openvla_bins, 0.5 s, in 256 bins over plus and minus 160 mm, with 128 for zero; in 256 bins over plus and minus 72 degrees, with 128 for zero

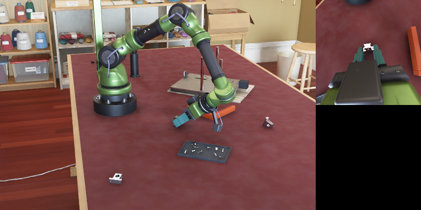R 79 55 1469, -62 44 66, 58 -30 75, 31. Camera 617, -1 -93 -37

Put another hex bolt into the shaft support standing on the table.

134 115 113 128 126 125 30
